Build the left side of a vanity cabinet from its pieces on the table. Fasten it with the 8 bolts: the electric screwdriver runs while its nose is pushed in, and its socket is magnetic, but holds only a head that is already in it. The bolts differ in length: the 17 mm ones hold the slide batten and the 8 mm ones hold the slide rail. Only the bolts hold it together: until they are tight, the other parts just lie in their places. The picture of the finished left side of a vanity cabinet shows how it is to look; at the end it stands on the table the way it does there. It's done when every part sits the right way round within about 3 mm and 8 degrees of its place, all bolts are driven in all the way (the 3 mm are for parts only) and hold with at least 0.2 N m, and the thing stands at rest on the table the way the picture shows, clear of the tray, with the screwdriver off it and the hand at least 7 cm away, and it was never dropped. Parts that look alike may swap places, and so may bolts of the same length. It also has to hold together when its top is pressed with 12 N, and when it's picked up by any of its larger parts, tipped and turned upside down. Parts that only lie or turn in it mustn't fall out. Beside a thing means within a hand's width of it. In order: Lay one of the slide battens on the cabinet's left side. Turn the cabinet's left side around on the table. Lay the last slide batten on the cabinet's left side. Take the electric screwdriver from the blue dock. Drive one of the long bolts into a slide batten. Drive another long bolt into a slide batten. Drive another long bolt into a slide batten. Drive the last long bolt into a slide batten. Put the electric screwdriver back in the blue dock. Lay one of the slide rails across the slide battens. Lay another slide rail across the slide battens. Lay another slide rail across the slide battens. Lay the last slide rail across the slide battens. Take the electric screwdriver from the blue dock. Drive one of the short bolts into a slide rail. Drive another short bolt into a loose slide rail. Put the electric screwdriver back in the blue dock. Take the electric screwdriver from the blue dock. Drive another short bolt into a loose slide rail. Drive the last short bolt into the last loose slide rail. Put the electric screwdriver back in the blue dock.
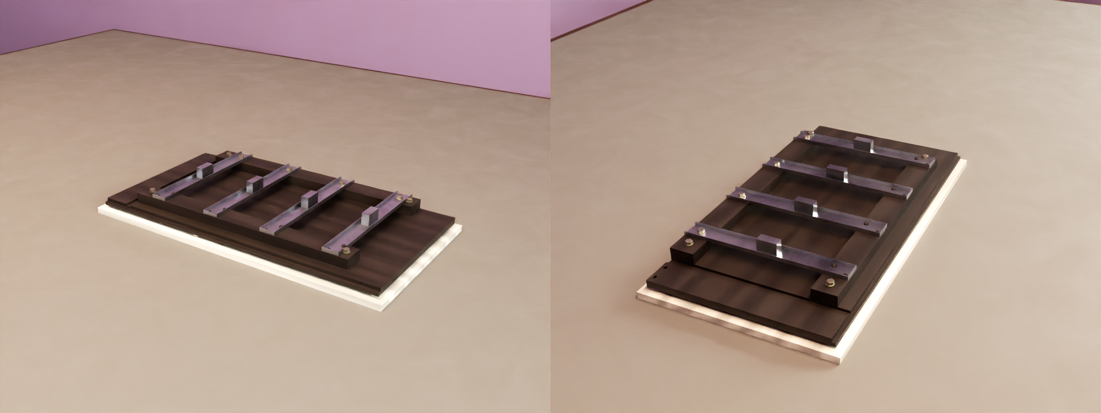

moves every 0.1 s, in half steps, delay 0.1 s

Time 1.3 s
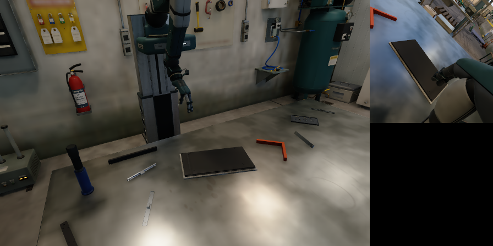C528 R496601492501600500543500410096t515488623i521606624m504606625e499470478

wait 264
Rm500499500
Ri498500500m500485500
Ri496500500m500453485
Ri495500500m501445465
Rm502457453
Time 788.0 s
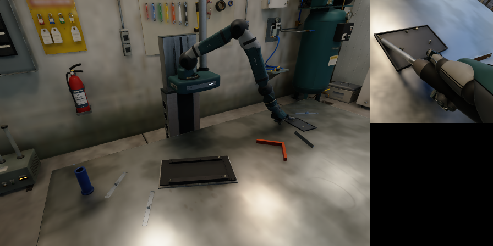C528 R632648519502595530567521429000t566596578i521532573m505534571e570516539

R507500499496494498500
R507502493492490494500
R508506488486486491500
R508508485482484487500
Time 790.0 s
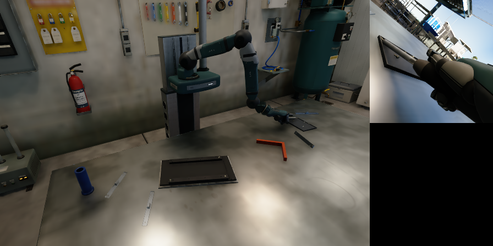C528 R640649508538590481582457462000t565596578i521532573m505534571e575528535

R494504503515506513500
R494504503515506513500
R496504504515506513500
R496504504515506513500
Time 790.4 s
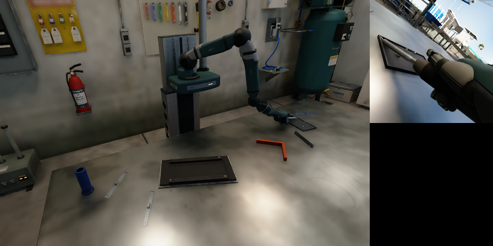C528 R639650510531595491583469454000t565596578i521532573m505534571e574525536

R496502504516506515500
R496500504516506515500
R493500504516508515500
R493500504515508513500
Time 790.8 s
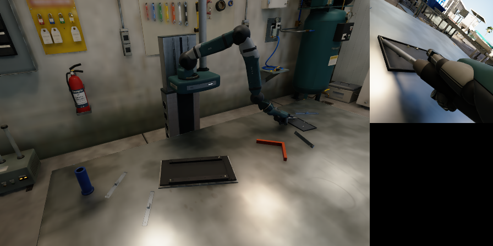C528 R637650512523597502582482446000t565596578i521532573m505534571e572522537

R493500504515508513500
R491502505515508513500
R493500507516508515500
R494498508515508516500
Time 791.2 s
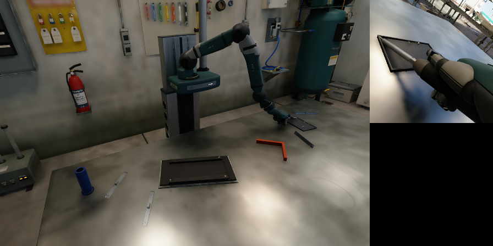C528 R636650514515598512579495439000t565596577i521532573m505534571e572520537

R494496505514508515500
R493496504514508515500
R490496501510506510500
R486498497
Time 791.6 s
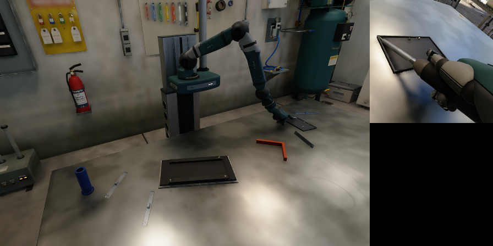C528 R635649516510598519575505434000t565596577i521532573m505534571e571518538

R482500489500502503500
R479498489
R478500485492496497500
R479504481483492491500
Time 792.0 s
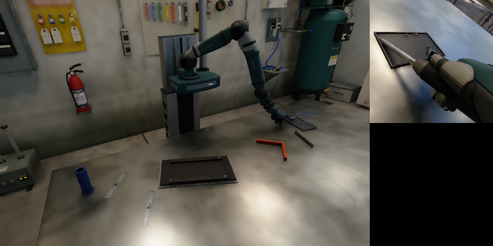C528 R631649515511598517575503434000t566596578i521532573m505534571e570517537

R485504487488494492500
hold
hold
R497500494499498501500
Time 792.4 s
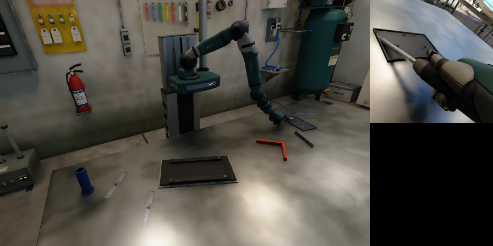C528 R630650513514598512577497436000t566596577i521532573m505534572e570517536

hold
hold
hold
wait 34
R503492489494492503500
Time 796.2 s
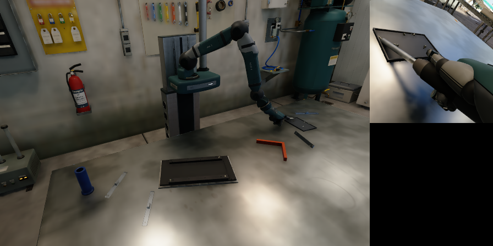C528 R630650513514598512577497437000t566596577i521532573m505534572e570518536

R512478478483482505500
R524456467473470509500
R534438460463460510500
R542424466459452511500
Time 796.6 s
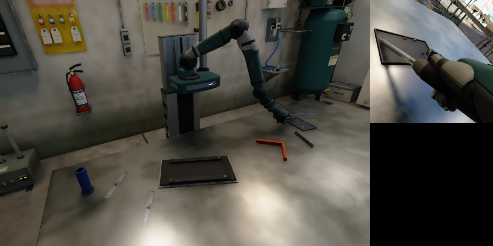C528 R635640505508599493590490458000t566596578i521532573m505534571e567514536

R543420476456450511500
R544418483456450511500
R546420487456452511500
R531430471461462509500
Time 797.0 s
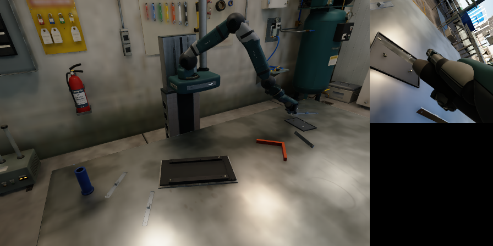C528 R644626501506594467599490491000t566596578i521532573m505534571e564507540

R502448446470478509500
R472464425479492506500
R451474418487504504500
R441478419491510503500
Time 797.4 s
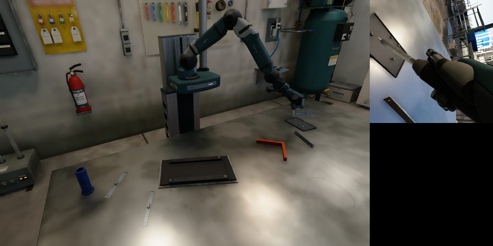C528 R638617484505587451600495500000t566596578i521532573m505534571e559503536

R436482420491510503500
R433484420491510503500
R429486418493512504500
R426486421493512504500
